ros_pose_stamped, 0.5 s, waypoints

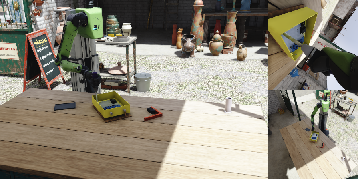R 579 -392 950, 73 -67 -14, 65 74 -14, 0, tips 37 65 102, 19 35 72, 6 34 71, -9 30 67. Base. Camera 2010 -1396 1590, -67 64 -37, 70 71 -3
pose: {position: {x: 0.5786, y: -0.3923, z: 0.9498}, orientation: {x: 0.223, y: 0.721, z: -0.280, w: 0.594}}
gripper: {position: 0.0000}
thumb: {thumb_x: 0.0368, thumb_y: 0.0650, thumb_z: 0.1022}
index: {index_x: 0.0194, index_y: 0.0347, index_z: 0.0723}
middle: {middle_x: 0.0055, middle_y: 0.0339, middle_z: 0.0713}
ring: {ring_x: -0.0088, ring_y: 0.0297, ring_z: 0.0670}
base: {forward: 0.0000, left: 0.0000, turn_left: 0.000}

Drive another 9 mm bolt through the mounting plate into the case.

pose: {position: {x: 0.5782, y: -0.3926, z: 0.9484}, orientation: {x: 0.221, y: 0.723, z: -0.278, w: 0.592}}
thumb: {thumb_x: 0.0335, thumb_y: 0.0705, thumb_z: 0.0985}
index: {index_x: 0.0215, index_y: 0.0446, index_z: 0.0544}
middle: {middle_x: 0.0057, middle_y: 0.0428, middle_z: 0.0563}
ring: {ring_x: -0.0107, ring_y: 0.0415, ring_z: 0.0538}
